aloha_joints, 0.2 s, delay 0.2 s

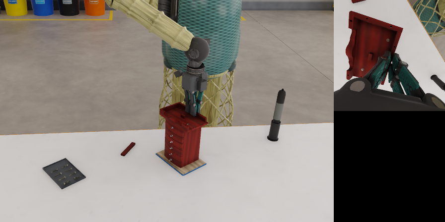R joints 119 29 55 116 -74 -62 -147, 638 -45 212, 0 0 -100, -66 75 0, 8. Torso joints 660. Base. Camera 1823 -93 854, -87 -4 -49, -6 100 3
[2.080, 0.510, 0.952, 2.019, -1.284, -1.082, -2.568, 0.07, 0.660, 0.000, 0.000, 0.000]

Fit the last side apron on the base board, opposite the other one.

[2.081, 0.509, 0.950, 2.020, -1.288, -1.080, -2.569, 0.20, 0.660, 0.000, 0.000, 0.000]
